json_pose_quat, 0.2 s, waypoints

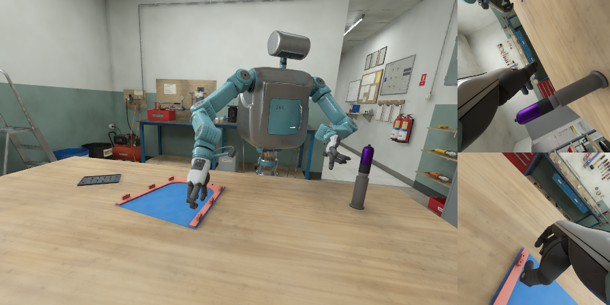R 553 -568 53, 2 -1 -100, 82 -57 2, 21, tips 17 22 107, 17 72 107, 7 43 74. L 577 0 161, 91 26 -32, -29 96 -5, 0, tips 64 -95 80, 23 -80 105, 4 -84 111. Base. Camera 1102 -691 353, -91 35 -24, 35 94 4
{"right": {"position": [0.553, -0.568, 0.053], "rotation": [0.010, 0.887, 0.461, 0.006], "gripper": 0.021, "thumb": [0.017, 0.022, 0.107], "index": [0.017, 0.072, 0.107], "middle": [0.007, 0.043, 0.074]}, "left": {"position": [0.577, 0.000, 0.161], "rotation": [0.578, -0.133, 0.802, 0.065], "gripper": 0.000, "thumb": [0.064, -0.095, 0.080], "index": [0.023, -0.080, 0.105], "middle": [0.004, -0.084, 0.111]}, "base": [0.000, 0.000, 0.000]}

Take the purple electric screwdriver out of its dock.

{"right": {"position": [0.553, -0.569, 0.053], "rotation": [0.009, 0.884, 0.468, 0.007], "thumb": [0.016, 0.022, 0.107], "index": [0.016, 0.072, 0.108]}, "left": {"position": [0.577, -0.002, 0.158], "rotation": [0.584, -0.123, 0.800, 0.063], "index": [0.023, -0.081, 0.105], "middle": [0.004, -0.085, 0.111]}, "base": [0.000, 0.001, 0.000]}
